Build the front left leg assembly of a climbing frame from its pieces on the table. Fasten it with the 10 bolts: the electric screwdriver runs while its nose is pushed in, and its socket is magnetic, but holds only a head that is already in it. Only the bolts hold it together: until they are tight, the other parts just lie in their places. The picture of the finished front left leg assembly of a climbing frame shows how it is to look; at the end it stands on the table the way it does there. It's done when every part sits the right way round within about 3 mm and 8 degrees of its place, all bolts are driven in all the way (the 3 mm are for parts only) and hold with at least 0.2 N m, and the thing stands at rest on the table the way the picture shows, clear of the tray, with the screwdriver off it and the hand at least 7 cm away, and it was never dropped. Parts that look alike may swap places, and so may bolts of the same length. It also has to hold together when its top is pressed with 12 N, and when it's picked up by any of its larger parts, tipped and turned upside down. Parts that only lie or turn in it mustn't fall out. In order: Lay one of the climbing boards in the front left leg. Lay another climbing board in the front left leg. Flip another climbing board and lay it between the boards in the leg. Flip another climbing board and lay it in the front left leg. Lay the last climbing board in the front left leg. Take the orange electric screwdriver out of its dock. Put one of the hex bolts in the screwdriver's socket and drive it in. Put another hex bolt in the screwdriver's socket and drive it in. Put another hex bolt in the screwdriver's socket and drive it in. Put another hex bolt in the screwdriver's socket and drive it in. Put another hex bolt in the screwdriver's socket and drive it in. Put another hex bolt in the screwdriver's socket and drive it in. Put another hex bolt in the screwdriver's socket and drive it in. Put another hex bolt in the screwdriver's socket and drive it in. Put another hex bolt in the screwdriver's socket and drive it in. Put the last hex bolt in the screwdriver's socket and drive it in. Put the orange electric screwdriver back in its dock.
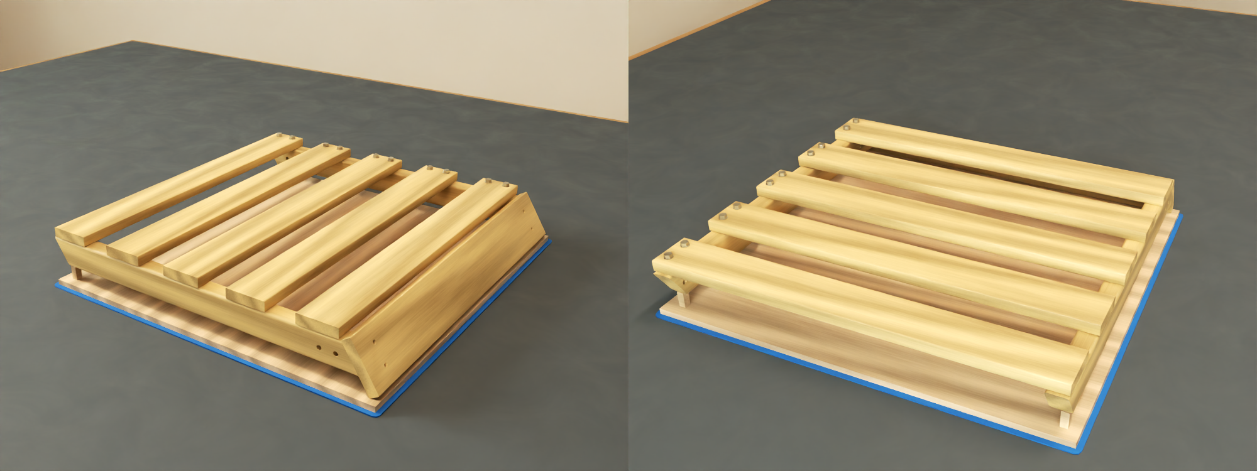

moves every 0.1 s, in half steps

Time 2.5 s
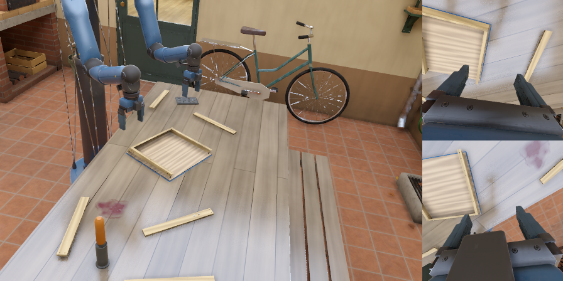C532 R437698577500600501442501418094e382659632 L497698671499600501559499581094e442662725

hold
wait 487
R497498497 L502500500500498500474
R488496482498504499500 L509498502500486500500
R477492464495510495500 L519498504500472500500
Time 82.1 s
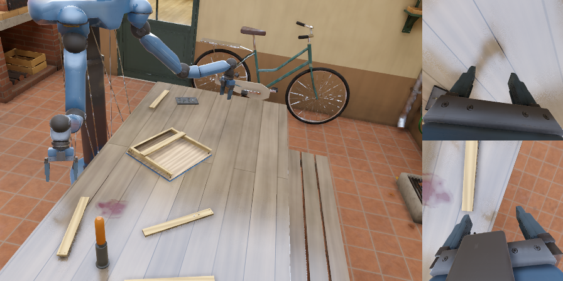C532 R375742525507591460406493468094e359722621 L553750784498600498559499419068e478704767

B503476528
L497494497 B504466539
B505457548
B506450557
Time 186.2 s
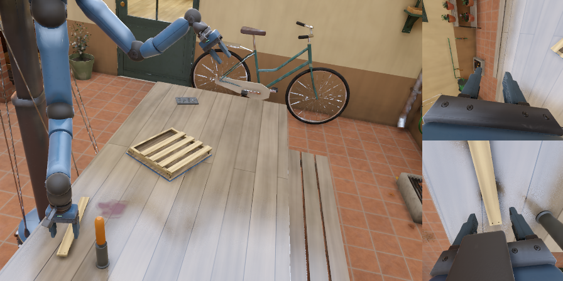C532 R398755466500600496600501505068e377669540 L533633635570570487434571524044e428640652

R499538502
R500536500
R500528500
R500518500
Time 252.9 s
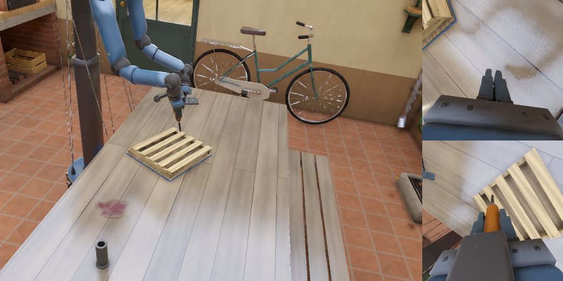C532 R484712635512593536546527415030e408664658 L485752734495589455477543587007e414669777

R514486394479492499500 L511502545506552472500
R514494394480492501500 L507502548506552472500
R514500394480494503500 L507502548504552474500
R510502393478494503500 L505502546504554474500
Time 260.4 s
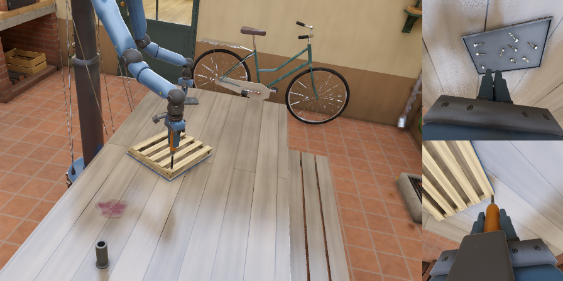C532 R483717574499600500560500420030e427642629 L483758778497597475599499484007e413669783

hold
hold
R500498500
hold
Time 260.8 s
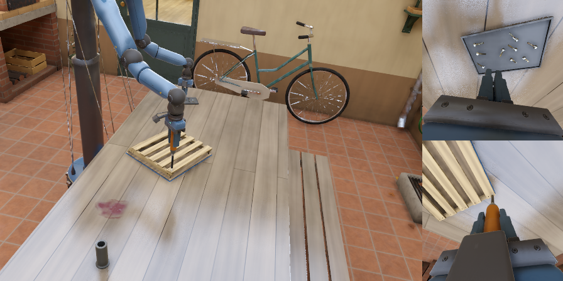C532 R484716574499600500560500420030e427643629 L483758778497597475599499484007e413669783

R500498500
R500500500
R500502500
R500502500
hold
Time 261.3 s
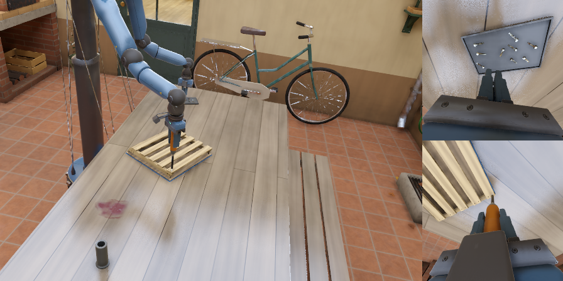C532 R484717574499600500560500420030e427642629 L483758778497597475599499484007e413669783

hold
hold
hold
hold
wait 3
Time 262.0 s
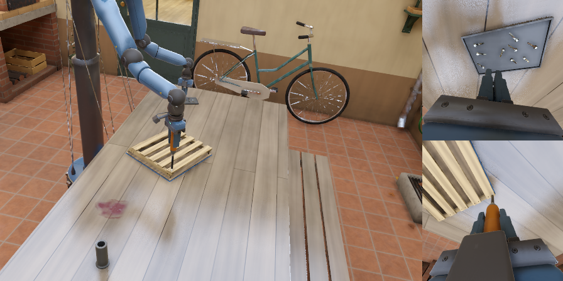C532 R484717574499600500560500420030e427642629 L483758778497597475599499484007e413669783

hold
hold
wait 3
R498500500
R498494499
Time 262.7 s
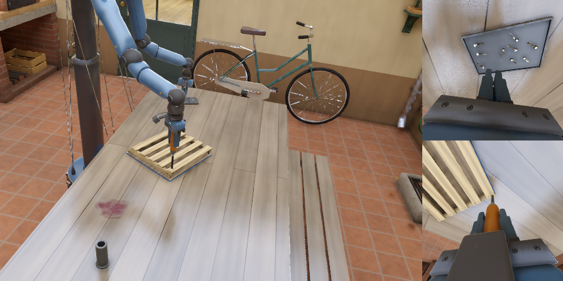C532 R483717574500600500560500420030e427642629 L483758778497597475599499484007e413669783

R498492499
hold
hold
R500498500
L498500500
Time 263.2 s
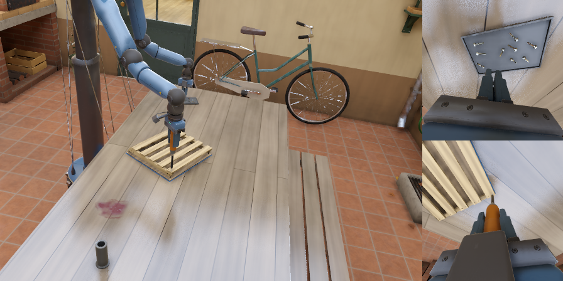C532 R483716574499600500560500420030e427643629 L483758778497597475599499484007e413669783

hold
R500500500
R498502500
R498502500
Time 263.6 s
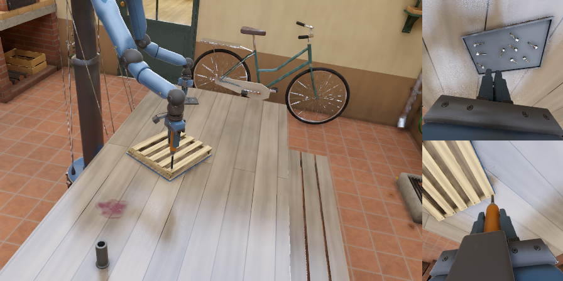C532 R483717574499600500560500420030e427642629 L483758778497597475599499484007e413669783

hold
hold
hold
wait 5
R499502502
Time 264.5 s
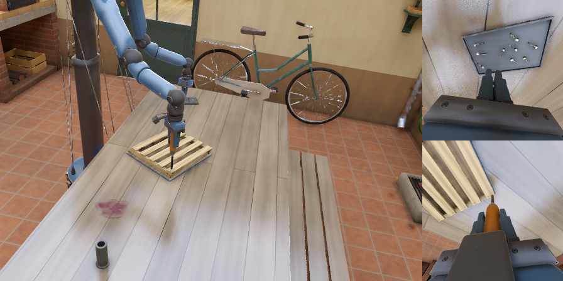C532 R483717574500600500560500420030e427642629 L483758778497597475599499484007e413669783

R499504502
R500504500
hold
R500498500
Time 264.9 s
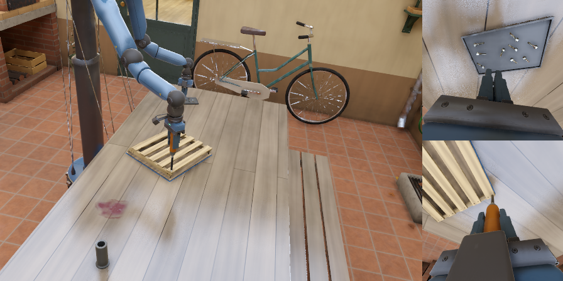C532 R483718574499600500560500420030e427642629 L483758778497597475599499484007e413669783

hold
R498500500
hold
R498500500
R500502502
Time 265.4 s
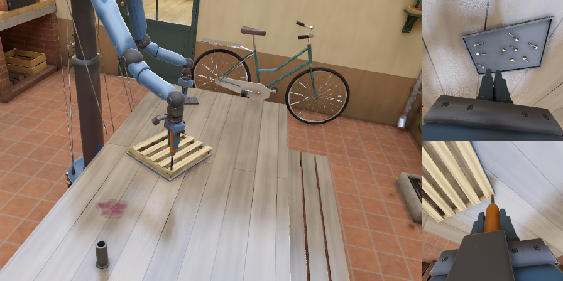C532 R483719574499600500560500420030e427642629 L483758778497597475599499484007e413669783

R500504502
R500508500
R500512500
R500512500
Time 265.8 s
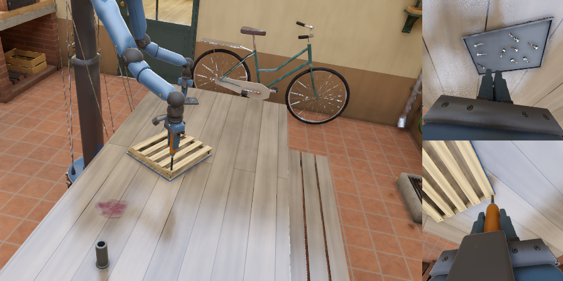C532 R483719574499600500560500420030e428641628 L483758778497597475599499484007e413669783

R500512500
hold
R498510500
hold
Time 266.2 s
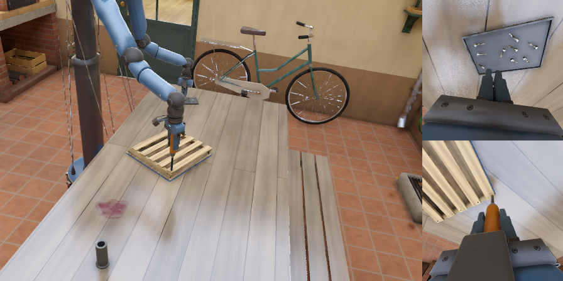C532 R483720574499600500560501420030e428641628 L483758778497597475599499484007e413669783

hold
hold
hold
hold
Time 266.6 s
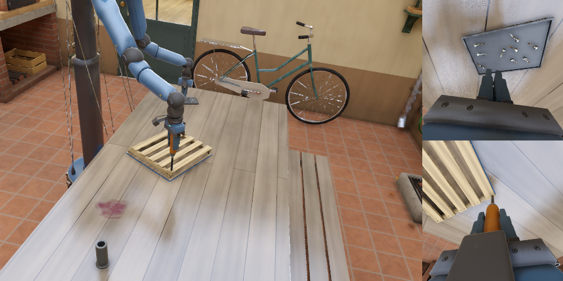C532 R483720574499600500560500420030e428641628 L483758778497597475599499484007e413669783

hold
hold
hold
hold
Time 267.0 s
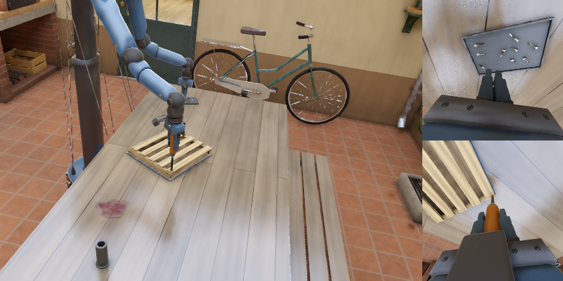C532 R483720574499600500560500420030e428641628 L483758778497597475599499484007e413669783

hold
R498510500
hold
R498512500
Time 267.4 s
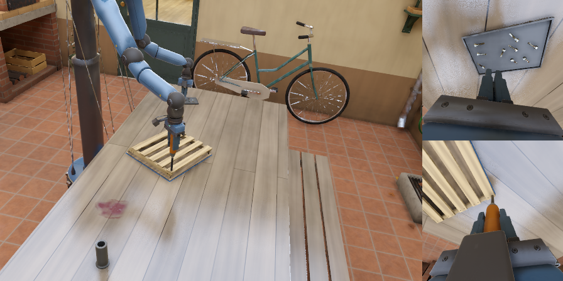C532 R483720574499600500560500420030e428641628 L483758778497597475599499484007e413669783

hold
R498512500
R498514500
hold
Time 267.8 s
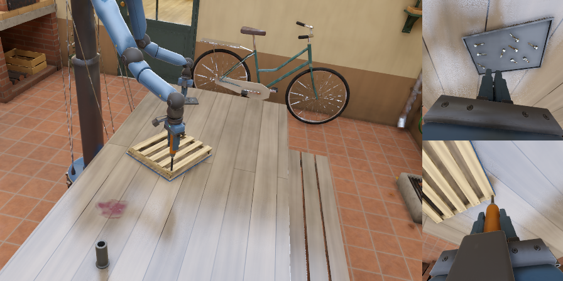C532 R483721574500600500560500420030e428641628 L483758778497597475599499484007e413669783

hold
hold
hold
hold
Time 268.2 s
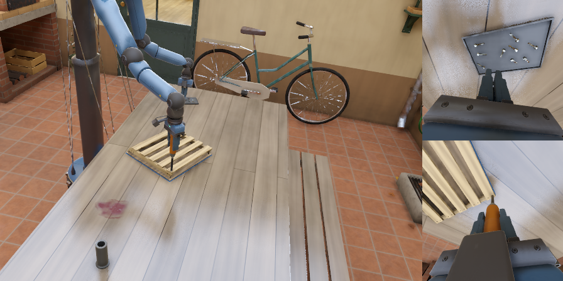C532 R483721574500600500560500420030e428641628 L483758778497597475599499484007e413669783

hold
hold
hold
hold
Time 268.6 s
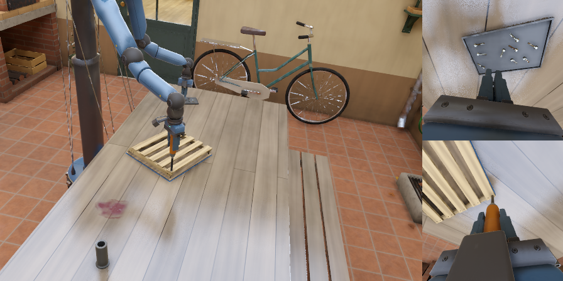C532 R483721574500600500560500420030e428641628 L483758778497597475599499484007e413669783

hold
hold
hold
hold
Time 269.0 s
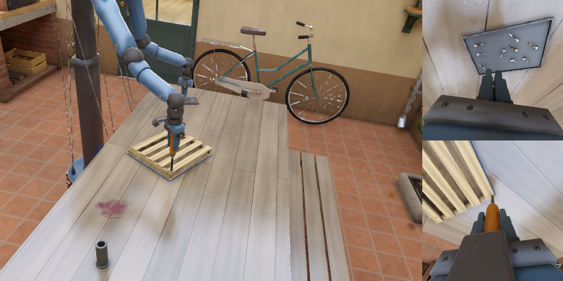C532 R483721574500600500560500420030e428641628 L483758778497597475599499484007e413669783

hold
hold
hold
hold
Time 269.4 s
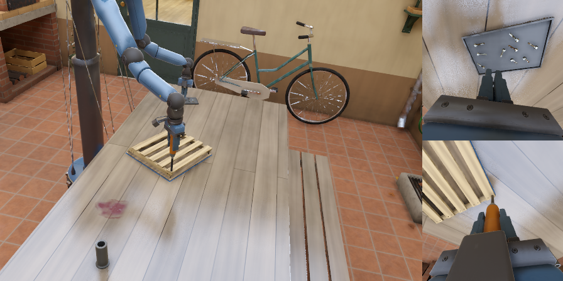C532 R483721574500600500560500420030e428641628 L483758778497597475599499484007e413669783

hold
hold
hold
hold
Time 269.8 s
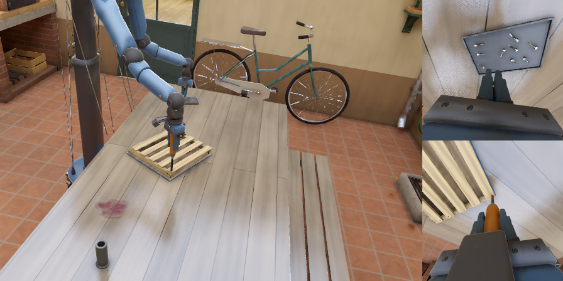C532 R483721574500600500560500420030e428641628 L483758778497597475599499484007e413669783

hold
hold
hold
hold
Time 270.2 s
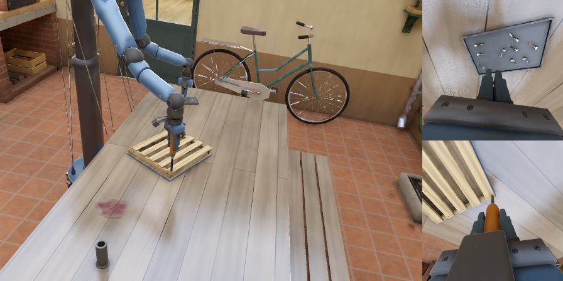C532 R483721574500600500560500420030e428641628 L483758778497597475599499484007e413669783

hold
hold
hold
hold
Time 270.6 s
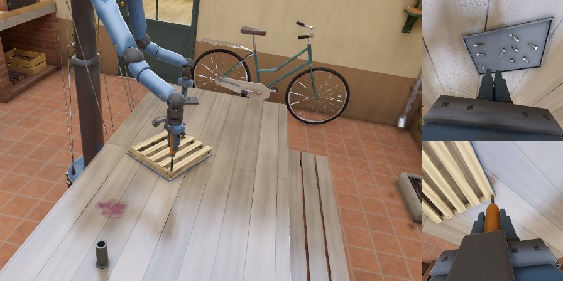C532 R483721574500600500560500420030e428641628 L483758778497597475599499484007e413669783

hold
hold
hold
hold
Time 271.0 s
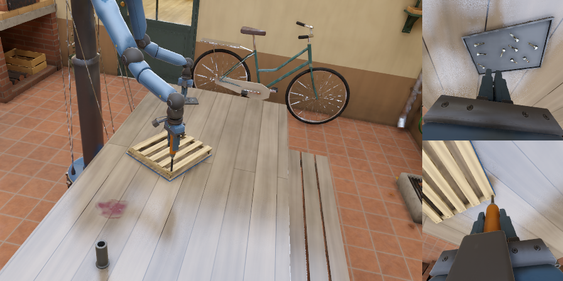C532 R483721574500600500560500420030e428641628 L483758778497597475599499484007e413669783

hold
hold
hold
hold
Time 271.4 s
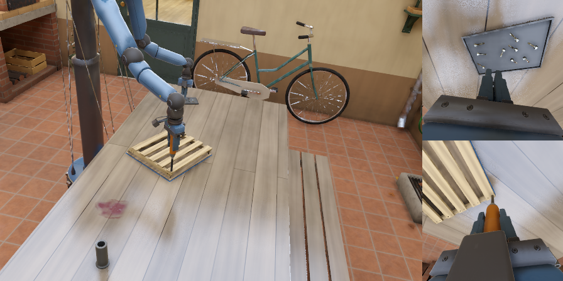C532 R483721574500600500560500420030e428641628 L483758778497597475599499484007e413669783

hold
hold
hold
hold
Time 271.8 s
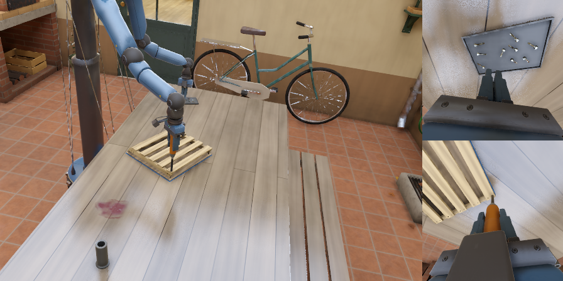C532 R483721574500600500560500420030e428641628 L483758778497597475599499484007e413669783

R500504500
R498500500
R498496500
R498492500
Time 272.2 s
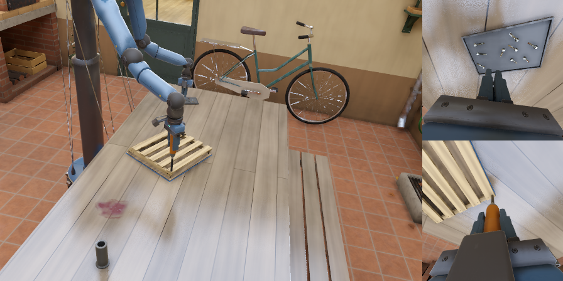C532 R483721574500600500560500420030e427641628 L483758778497597475599499484007e413669783

R500478500
R500462500
R500458502
R499464502
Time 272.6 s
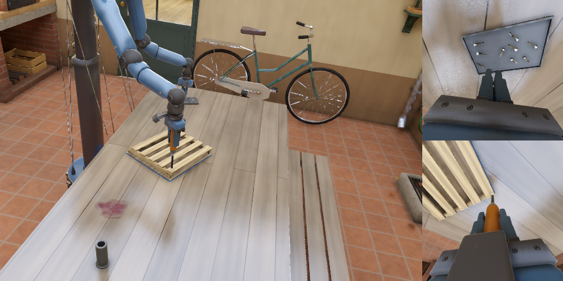C532 R483715574500600500560500420030e426643629 L483758778497597475599499484007e413669783

R498474500
R500486500
R500492500
hold
